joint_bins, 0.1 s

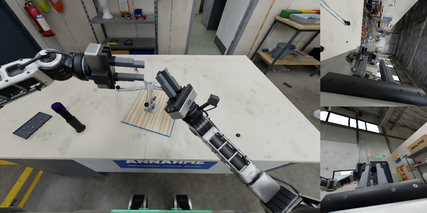R joints 8 22 -37 111 1 35 -150, 395 -8 348, 36 61 71, 86 -50 0, 17. L joints 62 62 -65 117 -33 36 16, 403 57 359, 9 -99 -14, -9 -15 99, 34. Torso joints 437. Base. Head 0 50. Camera 117 0 545, 64 0 -77, 0 -100 0

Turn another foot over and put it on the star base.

128 128 128 128 128 128 128 1 130 124 125 128 124 125 131 79 128 128 128 128 128 128
